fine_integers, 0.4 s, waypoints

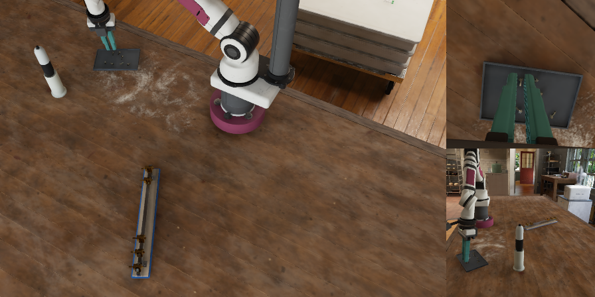R -20 -493 794, -13 -7 -99, -53 85 1, 9. Camera 763 382 1848, -48 -27 -84, -49 87 -1
-1951,-49334,79411,8294,-28844,482,914

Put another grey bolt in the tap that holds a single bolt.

-2373,-49462,77889,8197,-28959,448,957
